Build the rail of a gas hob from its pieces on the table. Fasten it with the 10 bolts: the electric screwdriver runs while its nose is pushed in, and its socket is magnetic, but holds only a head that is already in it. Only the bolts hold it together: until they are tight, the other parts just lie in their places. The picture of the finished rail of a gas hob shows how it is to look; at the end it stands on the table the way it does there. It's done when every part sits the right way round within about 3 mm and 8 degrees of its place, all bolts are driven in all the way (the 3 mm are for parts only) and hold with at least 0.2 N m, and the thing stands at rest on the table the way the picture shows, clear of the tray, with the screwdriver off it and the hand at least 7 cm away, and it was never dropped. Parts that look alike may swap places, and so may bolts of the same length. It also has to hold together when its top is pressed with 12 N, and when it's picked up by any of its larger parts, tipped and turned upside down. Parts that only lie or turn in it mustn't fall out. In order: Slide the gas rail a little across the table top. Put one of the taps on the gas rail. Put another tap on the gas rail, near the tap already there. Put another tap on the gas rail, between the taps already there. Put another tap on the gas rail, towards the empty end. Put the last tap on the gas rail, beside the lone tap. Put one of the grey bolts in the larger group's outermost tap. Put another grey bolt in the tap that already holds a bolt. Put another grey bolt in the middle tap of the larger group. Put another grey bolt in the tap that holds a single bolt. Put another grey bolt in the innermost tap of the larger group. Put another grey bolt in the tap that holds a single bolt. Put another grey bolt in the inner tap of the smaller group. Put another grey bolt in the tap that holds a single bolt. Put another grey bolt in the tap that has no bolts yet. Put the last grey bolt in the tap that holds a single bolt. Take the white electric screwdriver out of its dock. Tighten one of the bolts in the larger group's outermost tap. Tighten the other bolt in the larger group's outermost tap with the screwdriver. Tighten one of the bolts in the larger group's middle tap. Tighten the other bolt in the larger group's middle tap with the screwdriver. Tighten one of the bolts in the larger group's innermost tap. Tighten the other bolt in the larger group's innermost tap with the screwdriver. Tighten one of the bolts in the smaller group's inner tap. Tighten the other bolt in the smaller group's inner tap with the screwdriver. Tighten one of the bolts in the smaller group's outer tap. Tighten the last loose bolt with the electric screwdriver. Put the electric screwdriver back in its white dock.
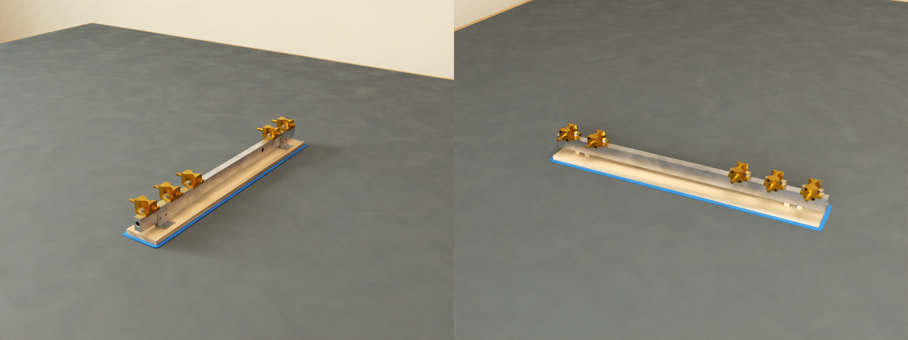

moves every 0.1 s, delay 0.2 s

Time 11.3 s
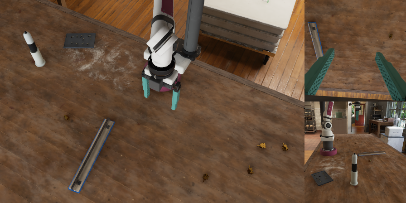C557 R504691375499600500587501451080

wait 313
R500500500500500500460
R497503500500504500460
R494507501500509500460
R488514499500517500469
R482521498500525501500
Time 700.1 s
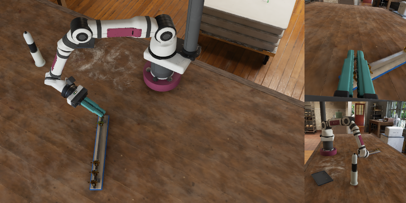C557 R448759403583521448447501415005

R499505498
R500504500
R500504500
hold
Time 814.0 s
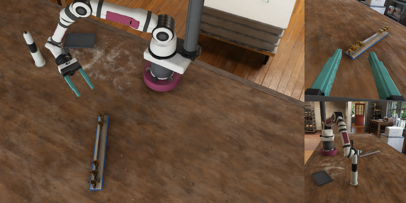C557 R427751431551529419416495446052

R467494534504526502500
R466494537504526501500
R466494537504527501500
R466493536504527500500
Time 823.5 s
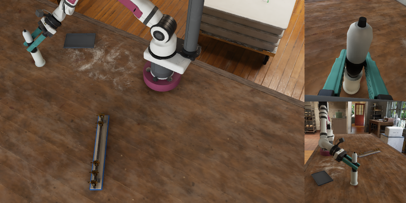C557 R360743481427547451445501583030

R499469500
R501471497501498500500
R505475492504492501500
R508479486508485502500
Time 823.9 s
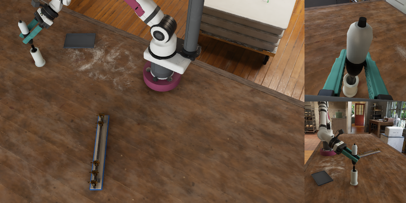C557 R360730481427548451445501583030

R513488476514476502500
R517495467519468503500
R520501461521461505500
R522504457521457506500
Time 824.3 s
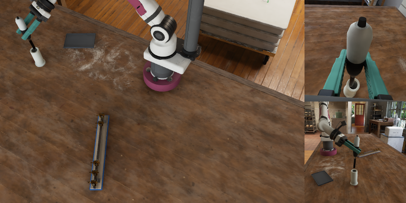C557 R365723473441555441424486564030

R525504457520456507500
R527503458520455508500
R526503460519454509500
R523504461517454509500
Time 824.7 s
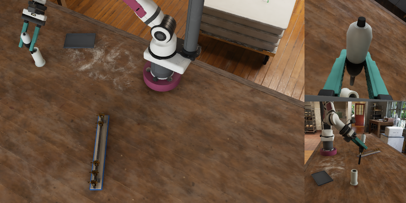C557 R375724455475572435406466500030

R521504460516454508500
R521505459515454508500
R522505459515453509500
R523504459514453509500
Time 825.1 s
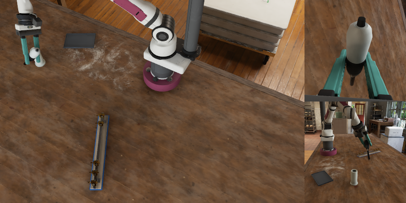C557 R385726438505586450435464433030

R523503459513454508500
R522502462512457507500
R514501476507473504500
R505499492502491501500
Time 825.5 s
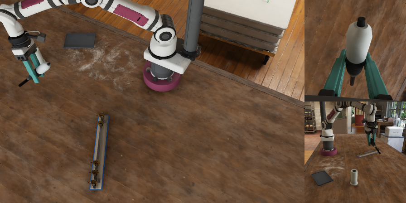C557 R394728420519596479501478402030

hold
hold
hold
hold
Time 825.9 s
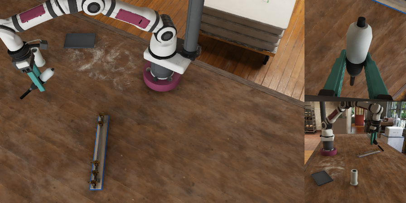C557 R397728417519597486517483403030

R500500499500499500500
R507501486504484502500
R516502470510466505500
R521503461513456507500
R522504458513454507500
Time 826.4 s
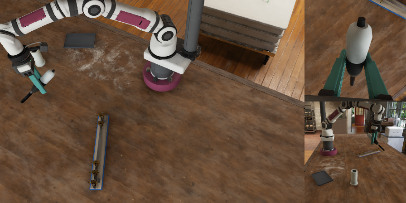C557 R400728410518598498541490410030

R523503457513454507500
R523502457513455506500
R523502457514455506500
R523503457514456507500
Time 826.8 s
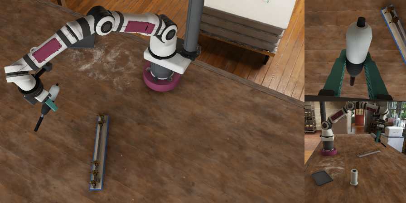C557 R410730391499597526590512459030

R522503458515456507500
R521503460516457508500
R520503460516458509500
R520504459516458509500
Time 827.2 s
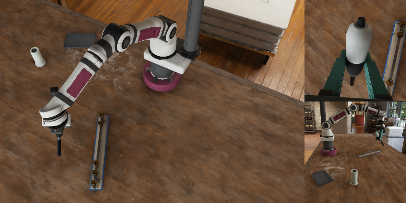C557 R419731373466587537593524528029

R519504459517459510500
R518504459517460512500
R518502459517461513500
R519500460517463514500
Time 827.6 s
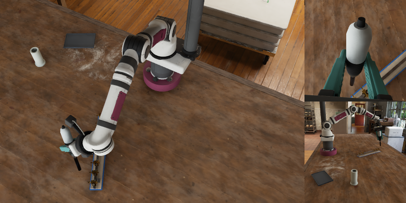C557 R428733354433569526553520582030

R513499472511476510500
R505499489504491503500
R500500499500498500500
hold
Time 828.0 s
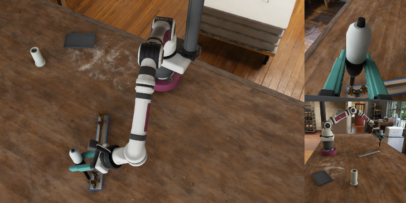C557 R434733343417555509517509598030

hold
hold
hold
R500500499501499501500
R505502491504492504500
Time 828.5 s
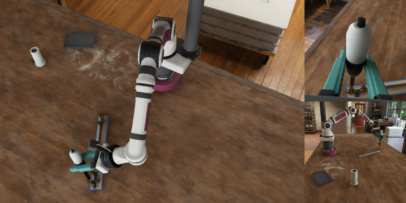C557 R434733343417556509517510598030

R510505482508484508500
R509506484507486507500
R505505491503493504500
hold
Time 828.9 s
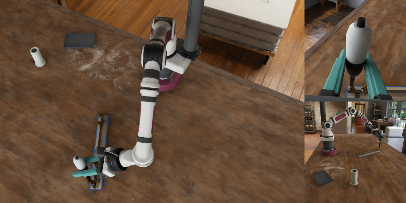C557 R437735337412548499500501600030

R501501499500499500500
hold
R500499500
hold
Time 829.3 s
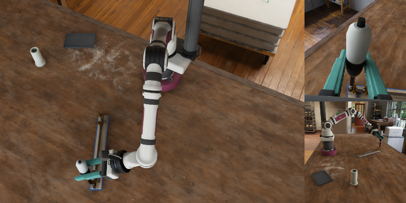C557 R438736336412547497497501600030

hold
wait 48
R501501500
R502502499
R504504499
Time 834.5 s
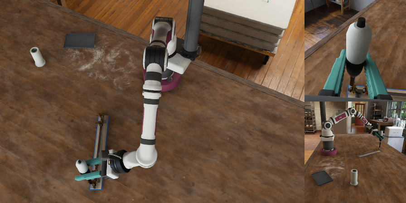C557 R438736336412547497497501600030

R506506498
R505507498
R503505499
R501502499
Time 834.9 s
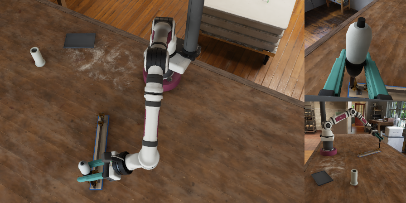C557 R439739336412547497498501600030

R500501500
R499501501
R499501501
R500502501
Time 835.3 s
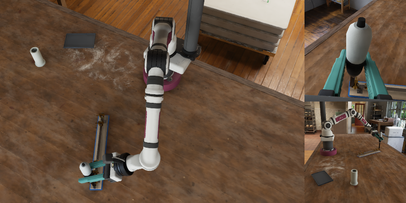C557 R439740336412547497497501600030

R500503501
hold
hold
R500502500
